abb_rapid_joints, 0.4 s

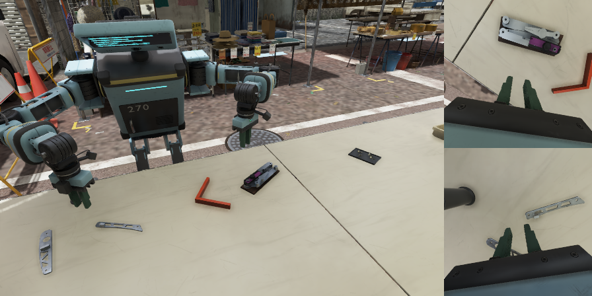R joints 111 45 -81 92 83 -92 -104, 561 -266 852, 0 0 -100, 50 87 0, 26. L joints 115 67 -81 115 90 -94 80, 456 340 893, 0 0 -100, 53 -85 0, 24. Torso joints 356. Base. Camera 1272 -8 1413, -82 25 -52, 31 95 -3
T_ROB_R: MoveAbsJ [111.0,44.9,-80.6,91.5,83.4,-92.4,-104.1], vmax, fine, tool0;
T_ROB_R: g_MoveTo 26.4;
T_ROB_L: MoveAbsJ [115.4,67.2,-81.3,115.4,89.7,-94.3,79.8], vmax, fine, tool0;
T_ROB_L: g_MoveTo 23.8;
Set_torso [356.3];
Set_base [0.0,0.0,0.0];

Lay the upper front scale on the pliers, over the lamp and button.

T_ROB_R: MoveAbsJ [111.0,44.8,-80.6,91.5,83.3,-92.5,-104.1], vmax, fine, tool0;
T_ROB_L: MoveAbsJ [115.4,67.3,-81.3,115.3,89.7,-94.3,79.7], vmax, fine, tool0;
Set_base [-0.2,-37.6,-0.1];
